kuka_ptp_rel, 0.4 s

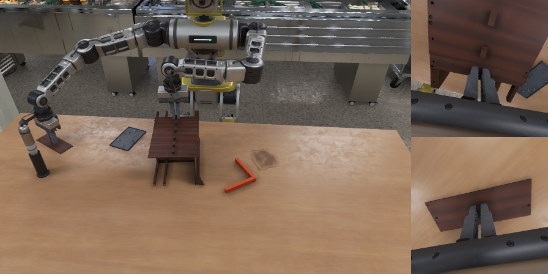R joints 63 72 -87 48 99 -68 3, 384 -634 16, 0 0 -100, -49 -87 0, 7. L joints 86 -1 -84 85 86 -97 -88, 383 -83 174, -1 3 -100, 10 -99 -3, 7. Torso joints 384. Base. Camera 1437 143 888, -79 -8 -61, -9 100 -1

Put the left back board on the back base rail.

R: PTP_REL {A1 0.01, A2 0.03, A3 -0.01, A4 0.06, A5 -0.02, A6 0.01, A7 0.04}
R: GRIP(0.0)
L: PTP_REL {A1 0.15, A2 -0.05, A3 0.20, A4 -0.16, A5 0.11, A6 -0.19, A7 -0.11}
L: GRIP(0.0)
